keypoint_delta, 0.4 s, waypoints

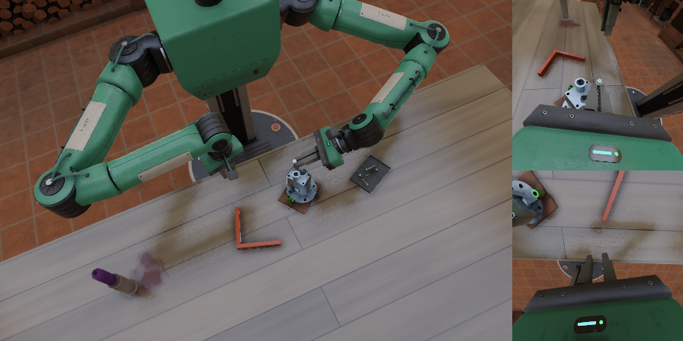R -168 917 475, 0 100 0, -82 0 -57, 18. L 39 930 504, -85 50 -14, -16 0 99, 4. Camera 1062, -8 88 46, 100 9 0

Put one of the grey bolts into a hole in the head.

L501502500500500495499500504
